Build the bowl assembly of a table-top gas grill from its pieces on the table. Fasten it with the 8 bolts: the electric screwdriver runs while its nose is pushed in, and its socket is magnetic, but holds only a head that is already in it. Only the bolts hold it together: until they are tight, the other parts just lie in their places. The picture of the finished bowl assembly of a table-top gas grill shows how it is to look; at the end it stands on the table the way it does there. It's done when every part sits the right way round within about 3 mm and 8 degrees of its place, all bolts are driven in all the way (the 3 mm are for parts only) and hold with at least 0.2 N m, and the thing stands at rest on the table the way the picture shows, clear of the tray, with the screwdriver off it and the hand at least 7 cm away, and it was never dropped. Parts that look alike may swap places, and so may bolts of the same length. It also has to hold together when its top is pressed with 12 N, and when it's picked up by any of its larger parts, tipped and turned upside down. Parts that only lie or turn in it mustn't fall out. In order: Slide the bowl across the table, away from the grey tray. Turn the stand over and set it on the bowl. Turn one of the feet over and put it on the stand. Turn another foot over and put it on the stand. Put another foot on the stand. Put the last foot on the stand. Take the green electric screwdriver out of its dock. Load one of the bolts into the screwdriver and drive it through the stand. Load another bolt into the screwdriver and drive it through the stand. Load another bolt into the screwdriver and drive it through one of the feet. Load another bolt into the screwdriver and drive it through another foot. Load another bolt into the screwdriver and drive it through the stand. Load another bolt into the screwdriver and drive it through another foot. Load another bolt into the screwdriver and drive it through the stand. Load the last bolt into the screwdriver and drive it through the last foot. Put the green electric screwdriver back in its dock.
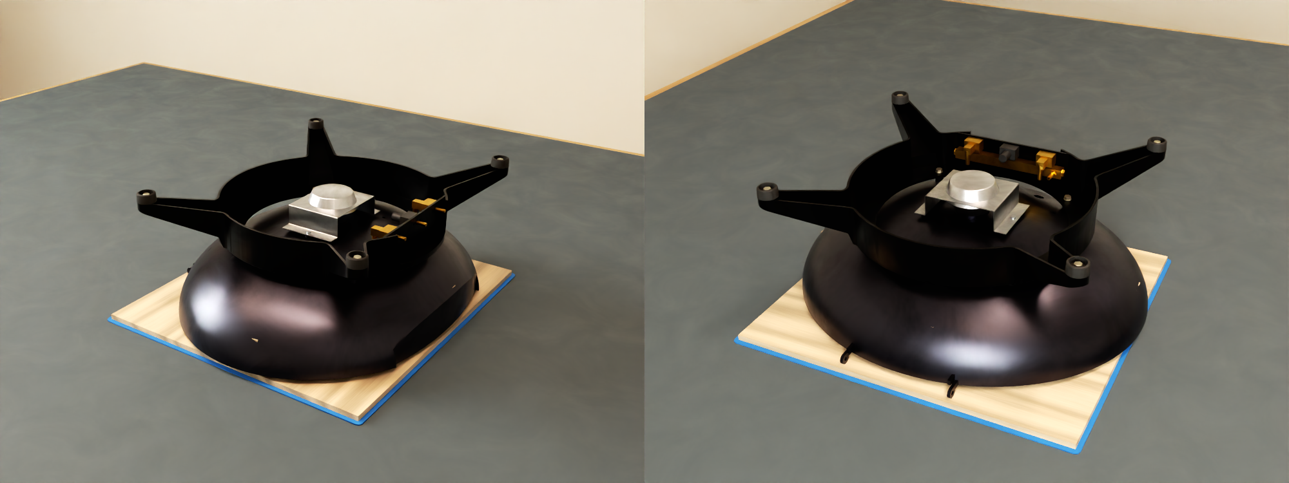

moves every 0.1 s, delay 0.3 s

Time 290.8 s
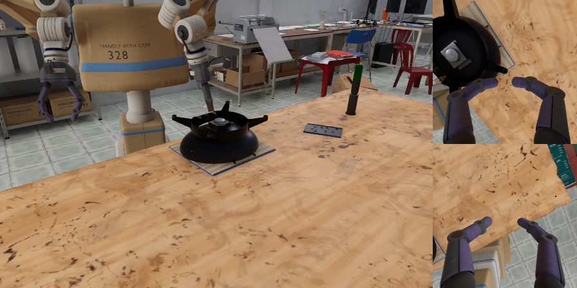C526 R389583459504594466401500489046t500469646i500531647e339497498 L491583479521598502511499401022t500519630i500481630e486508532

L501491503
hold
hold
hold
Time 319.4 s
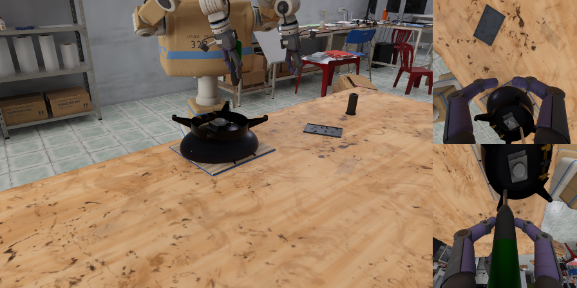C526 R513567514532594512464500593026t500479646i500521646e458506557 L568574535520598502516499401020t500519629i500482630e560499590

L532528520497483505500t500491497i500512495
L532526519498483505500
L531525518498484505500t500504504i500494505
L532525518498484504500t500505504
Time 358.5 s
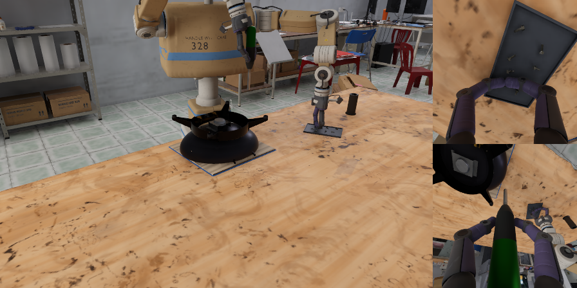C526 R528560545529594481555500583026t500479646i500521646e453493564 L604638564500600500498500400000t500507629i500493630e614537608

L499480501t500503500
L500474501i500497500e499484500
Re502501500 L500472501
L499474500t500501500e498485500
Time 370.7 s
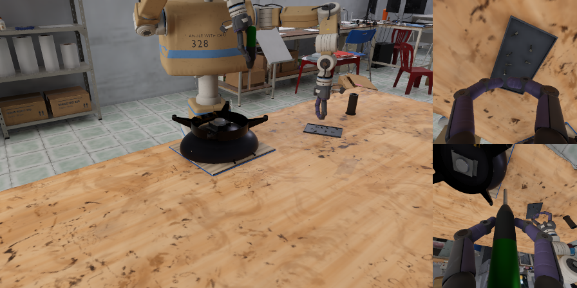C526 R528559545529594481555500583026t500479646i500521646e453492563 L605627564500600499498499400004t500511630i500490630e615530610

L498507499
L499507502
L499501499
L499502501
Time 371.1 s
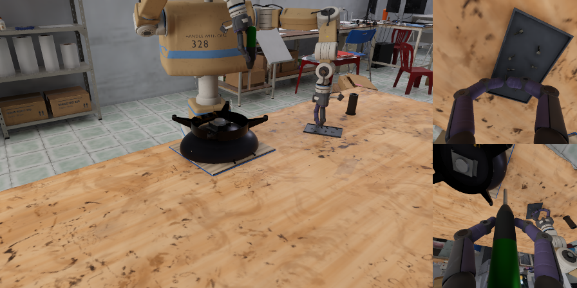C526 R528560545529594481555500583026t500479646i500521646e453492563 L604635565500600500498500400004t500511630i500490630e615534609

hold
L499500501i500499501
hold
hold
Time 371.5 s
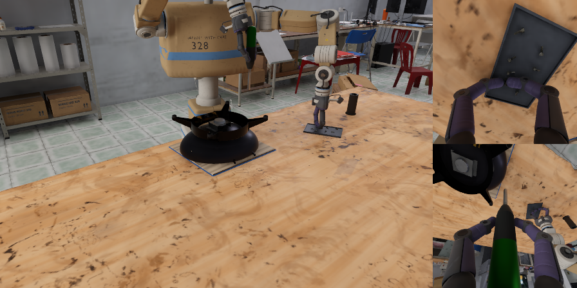C526 R528560545529594481555500583026t500479646i500521646e453493564 L604638564500600499498499400004t500511630i500490630e614537609

hold
Li500498502
hold
hold
hold
Li500498502
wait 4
Li500497502
Lt500495500i500504501
hold
Li500505500
Lt500500499i500501499
Lt500498498i500505497
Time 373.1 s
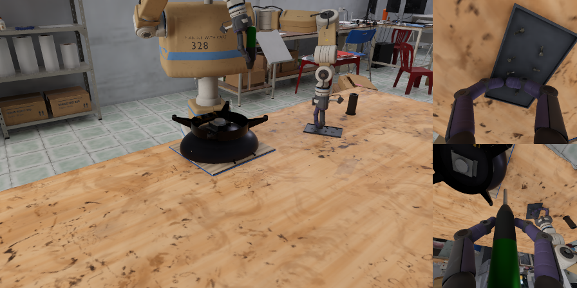C526 R528560545529594481555500583026t500479646i500521646e453493564 L604638564500600500498500400000t500508630i500491630e614537608

Lt500495497i500509495
Lt500493496i500510494
hold
hold
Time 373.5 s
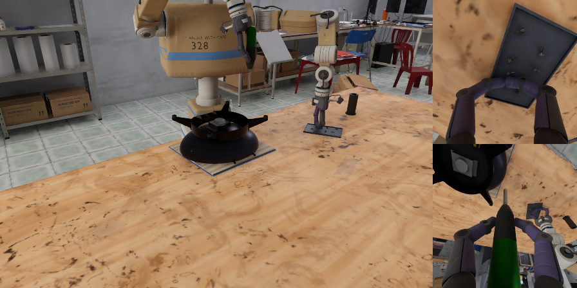C526 R528560545529594481555500583026t500479646i500521646e453493564 L604638564500600500498500400000t500507629i500493630e614537608

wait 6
L499499501
L499498501
L499495501
L498491501
L494485500500499502500e499490499
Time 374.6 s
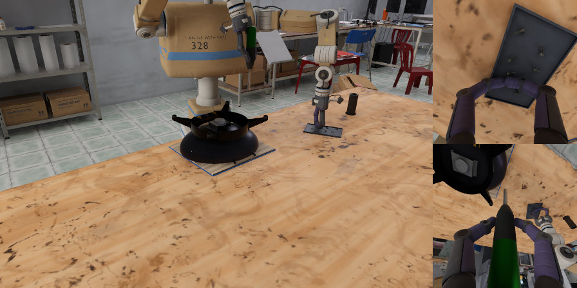C526 R528560545529594481555500583026t500479646i500521646e453493564 L604638564500600500498500400000t500507630i500493630e614537608

L489481499500498505500
L480478496500495511500
L472478493499492517500
L464481491499489523500
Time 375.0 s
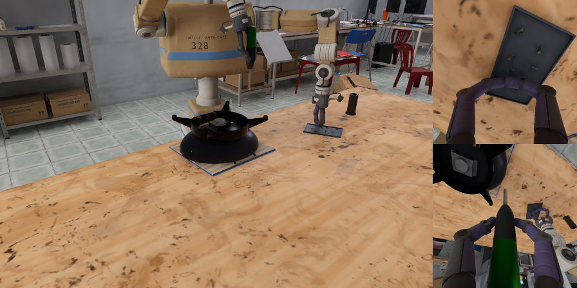C526 R528560545529594481555500583026t500479646i500521646e453493564 L604635564499600499498499400000t500507630i500493630e615535609

L460485490498488525500
L456486489496488527500
L455486489495488527500
L455486490494487526500
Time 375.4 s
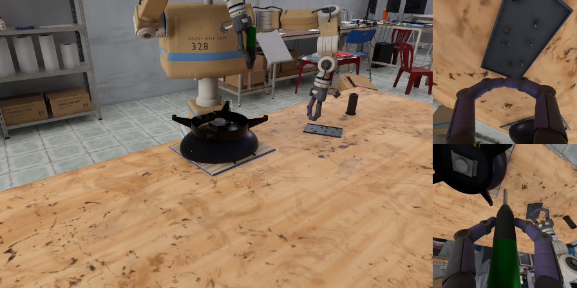C526 R528560545529594481555500583026t500479646i500521646e453493564 L595628562483598498506499400000t500507629i500493630e617533612

L454486491492487526500
L454486492491487526500
L456486491490487526500
L456487490489487525500
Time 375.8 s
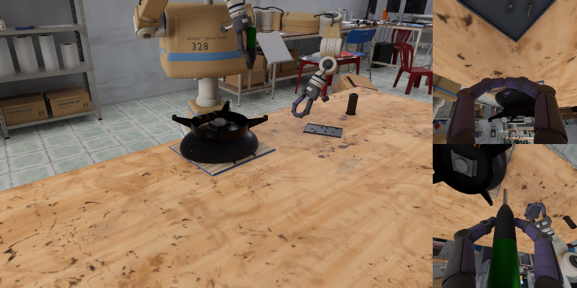C526 R528560545529594481555500583026t500479646i500521646e453493564 L574621556447583486526500403000t500507629i500493630e621540618

L455487491487487525500e498531515
L453487492486487524500
L452486491485487524500
L456486491485487522500i500510494
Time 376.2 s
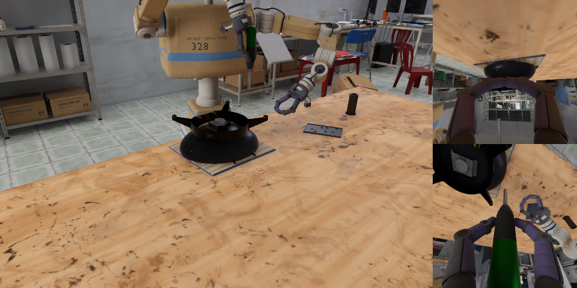C526 R528560545529594481555500583026t500479646i500521646e453493564 L558616553428561468541500409000t500506629i500493630e623551627

L458486491485487521500
L466485494488489517500
L474484496491492512500
L484485498494495507500
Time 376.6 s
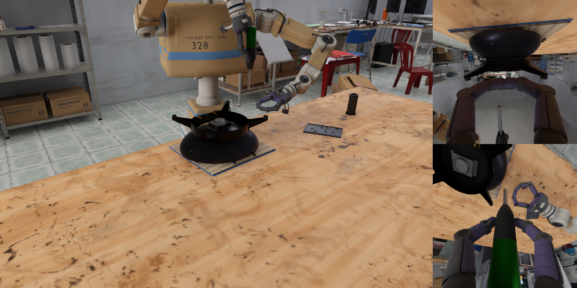C526 R528560545529594481555500583026t500479646i500521646e453493563 L537609547420524445557500418000t500506629i500494630e620566630

L492488499
L497492500
hold
hold
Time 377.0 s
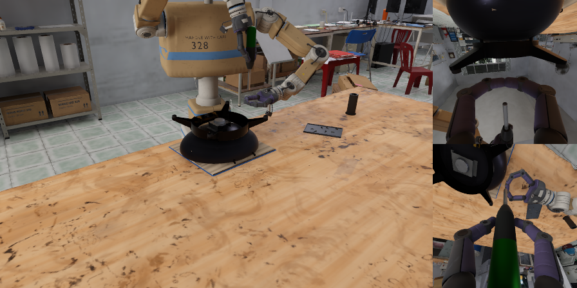C526 R528560545529594481555500583026t500479646i500521646e453493564 L528604545424503435565501424000t500506629i500494630e613577630

hold
hold
hold
hold
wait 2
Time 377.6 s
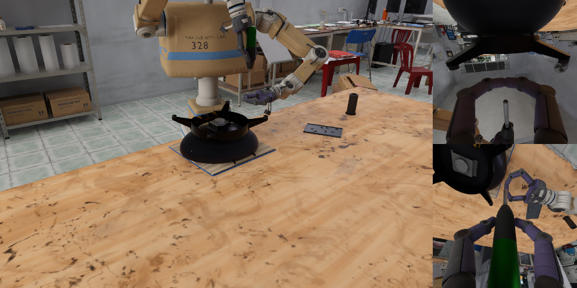C526 R528560545529594481555500583026t500479646i500521646e453493564 L527601545425501434566501425000t500506629i500494630e613577630

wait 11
R498500501
R497505500
R497510500
R498512500
R499512501
R499509502
R498507502
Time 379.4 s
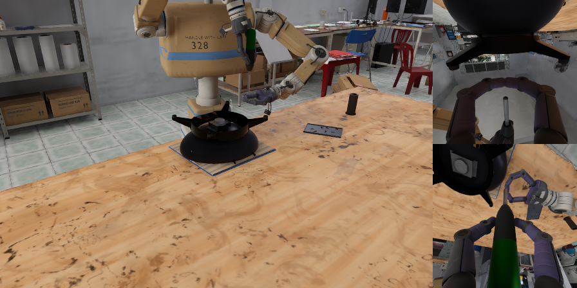C526 R528562545529594481555500583026t500479646i500521646e453494562 L527601545425501434566501425000t500506629i500494630e613577630

R498505501
R498504500
R498502501
R498501502
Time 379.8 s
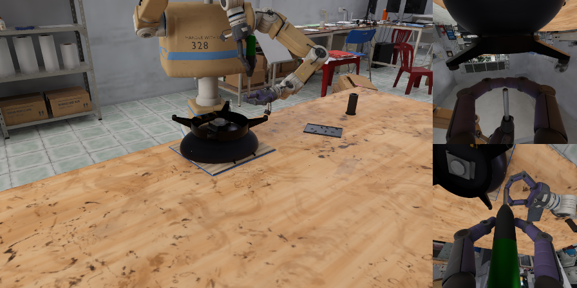C526 R528567545529594481555500583026t500479646i500521646e453497560 L527601545425501434566501425000t500506629i500494630e613577630

R498501502
R498501501
hold
hold
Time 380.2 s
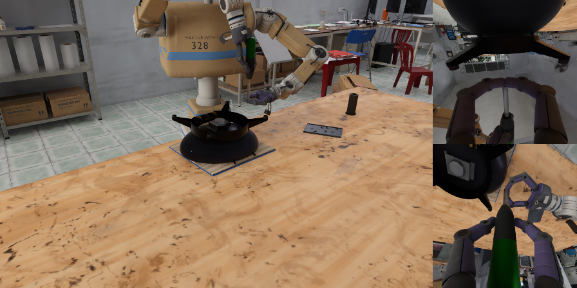C526 R528569545529594481555500583026t500479646i500521646e453498560 L527602545425501434566501425000t500506629i500494630e613577630

Lt500494495
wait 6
R499498501
R499498501500497500500
R499498501500489500500
R498498500500483500500
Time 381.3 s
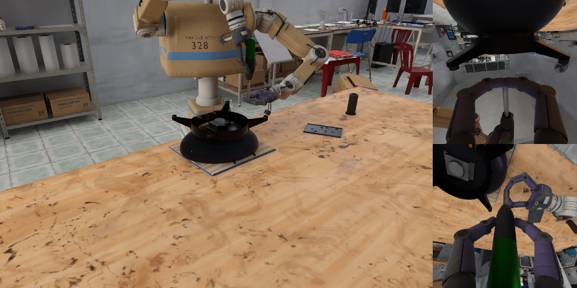C526 R528570545529594481555500583026t500479646i500521646e453498559 L527602545425501434566501425000t500507629i500494630e613577630

R498498500500480500500
R498498500500480499500
R498498500500479499500
R499497500500480500500
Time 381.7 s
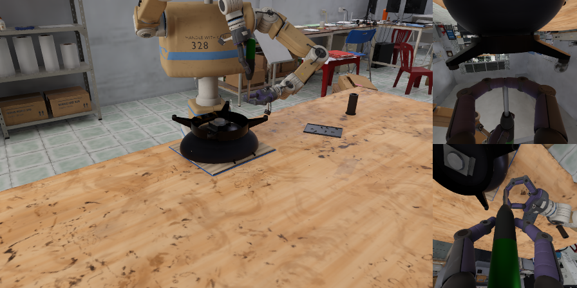C526 R528570545531594485544500590026t500479646i500521646e452499558 L527601545425501434566501425000t500507629i500494630e613577630

R500497500500480500500
R500497501500480500500
R499498501500480499500
R498498501500480499500
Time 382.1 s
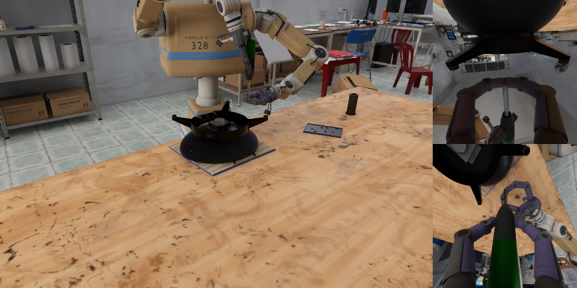C526 R528570545534594496513499599026t500479646i500521646e449499556 L527601545425501434566501425000t500507629i500494630e613577630

R497498502500480500500
R497498501500480500500
R498497501500480500500
R498498499500480500500
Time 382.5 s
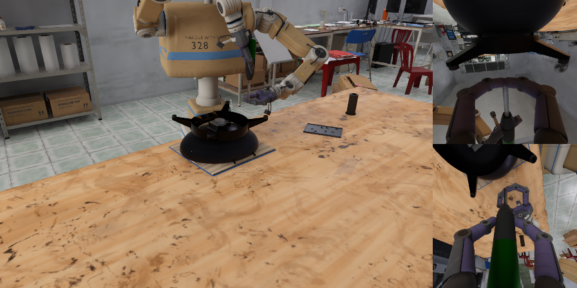C526 R528570545535594505488499599026t500479646i500521646e449500556 L527601545425501434566501425000t500507629i500494630e613577630

R498498499500480499500
R498498499500484499500
R499499501499491500500
hold
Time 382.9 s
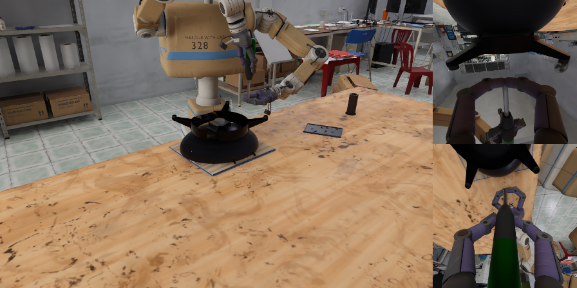C526 R528570545531594516457499590026t500479646i500521646e452500557 L527602545425501434566501425000t500507629i500494630e613577630

hold
hold
hold
hold
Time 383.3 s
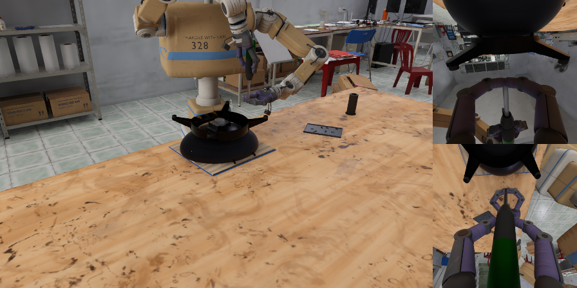C526 R528570545529594519446499584026t500479646i500521646e454500559 L527602545425501434566501425000t500507629i500494630e613577630

hold
R498498501
R498496501
R498495501
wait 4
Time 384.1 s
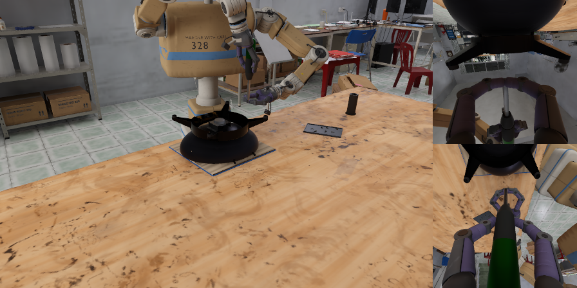C526 R528570545529594519447499585026t500479646i500521646e454500559 L527601545425501434566501425000t500507629i500494630e613577630

hold
Lt500496497i500506496
Lt500499499i500502499
Lt500502500i500499500
Lt500504500i500496500
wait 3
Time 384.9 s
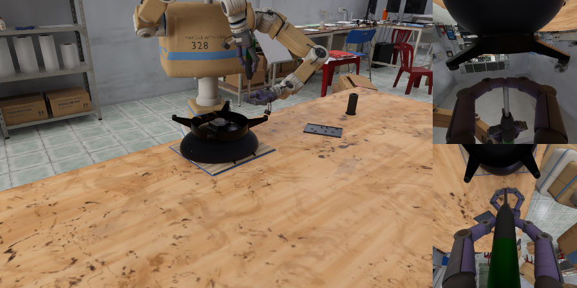C526 R528569545529594519447499585026t500479646i500521646e454500559 L527601545425501434566501425000t500508629i500494630e613577630

R498496501
R498494501 Li500499500
R497491501
R497489502 Lt500501501
R498487502
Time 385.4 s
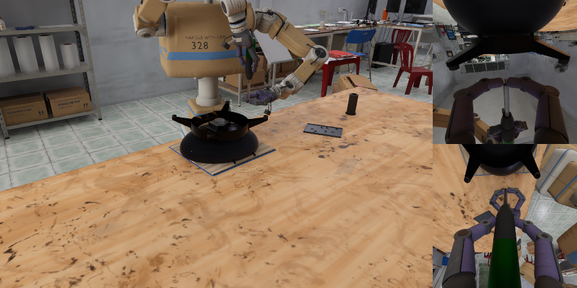C526 R528569545529594519447499585026t500479646i500521646e454499559 L527602545425501434566501425005t500511629i500490630e613577630

R499487501
hold
R498496501
hold
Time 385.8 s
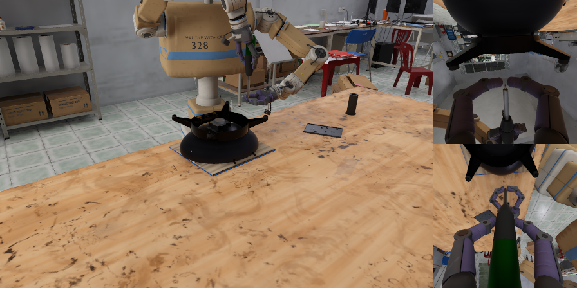C526 R528566545529594519447499585026t500479646i500521646e454498560 L527601545425501434566501425006t500511630i500489630e613577630

hold
hold
hold
hold
hold
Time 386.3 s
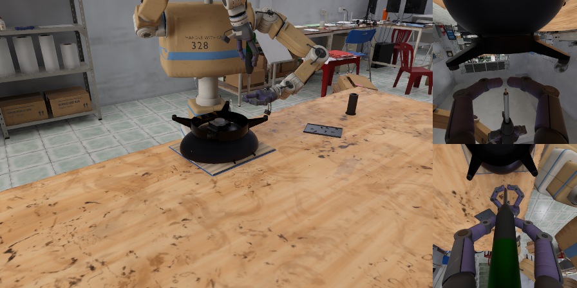C526 R528564545529594519447499585026t500479646i500521646e455497561 L527602545425501434566501425006t500512630i500489630e613577630

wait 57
L500499501
R498497500 L503499503
R497495498500502500500 L508499505500500498500
R496495494500505500500 L517500508501500495500
R495496490500509500500 L526502509503500490500
R494498484500512499500 L535504508505501483500
R494499481500515499500 L542506506506502478500
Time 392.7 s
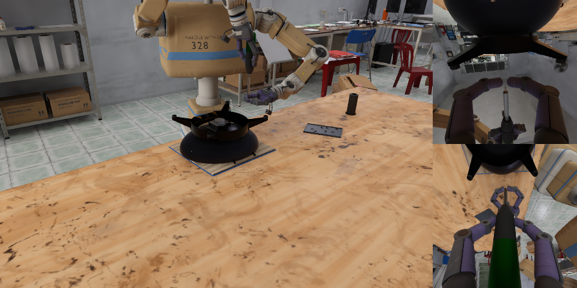C526 R528564545529594519447499585026t500479646i500521646e455497561 L528602545425501434566501425006t500512630i500489630e614576631

R493501479500517500500 L545507503508503474500
R494502479500517500500 L546507501509505473500
R494502479499517500500 L549507501509506472500e510463497
R493502478499517500500 L550507501509506472500
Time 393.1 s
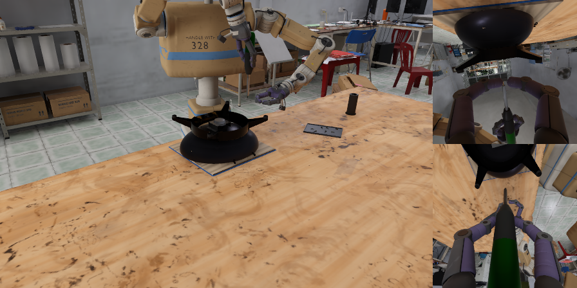C526 R526563538532594514461499592026t500479646i500521646e452498559 L542604549427521435565491424006t500512630i500489630e622565636

R493501478500517500500 L549507502510507473500
R493501478500517500500 L548507502511508473500
R493502481499516500500 L547508502512509474500
R494504483499514500500 L548509502512510474500
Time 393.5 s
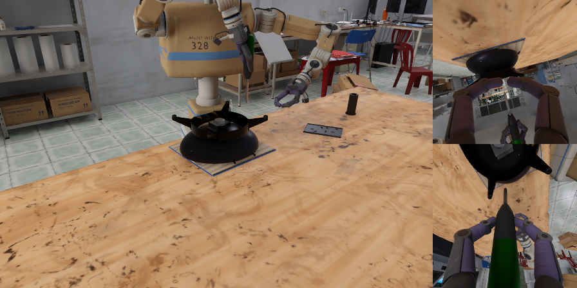C526 R525565529535594506484500599026t500479646i500521646e451500557 L562609549437553444553477419006t500512630i500489630e627550637

R495508486500511500500 L546508501513511475500
R496513490500509500500 L545508501514511475500
R496516495 L546508501515512475500e480478456
R497515499499502499500e497508494 L544508502515512477500
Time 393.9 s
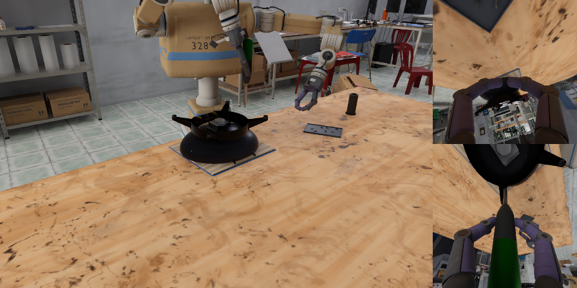C526 R523567520535594498507500600026t500479646i500521646e451502556 L583614550455580460534474410006t500512630i500489630e626542631

R498512501 L543509501514511478500e471488455
R498505502i500461478 L538510500513511481500
L527516501511508485500
R498499502500500500500 L518514499507506489500
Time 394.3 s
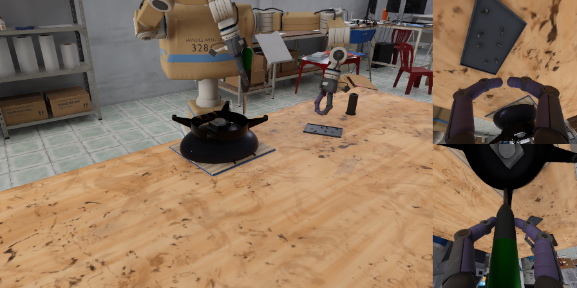C526 R522574517535594495515499599026t500479646i500521646e451507554 L602619551479596483512485402006t500512630i500489630e619534616

L508511499
L501507500501501497500
L498503501
hold
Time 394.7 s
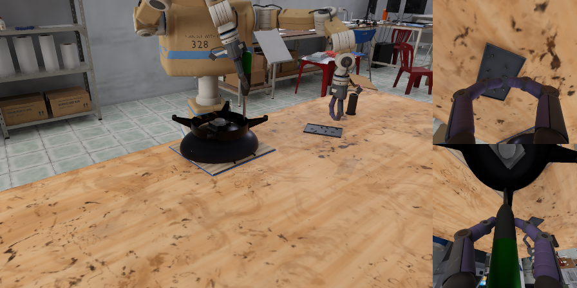C526 R522576517535593495515500599026t500479646i500521646e449506552 L616624551498600499499499400006t500512630i500489630e609534603

hold
hold
L499499502
hold
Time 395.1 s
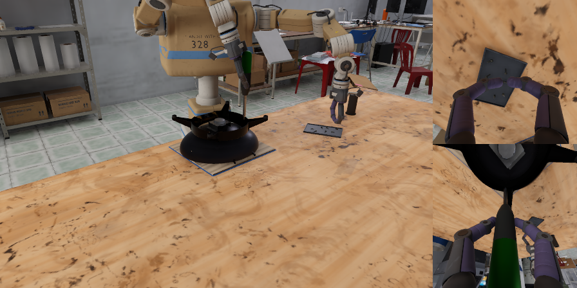C526 R522576517535593495515500599026t500479646i500521646e449506552 L617626551501600500498500400006t500512630i500489630e608535601

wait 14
R498499502
R498502502
R498505503
R498510503
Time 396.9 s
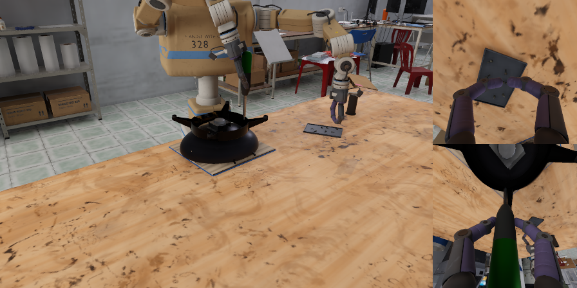C526 R522576517535593495515500599026t500479646i500521646e449506552 L617627551501600499498500400006t500512630i500489630e608535601

R499513503501500499500
R498515503
R498512504
R498509503
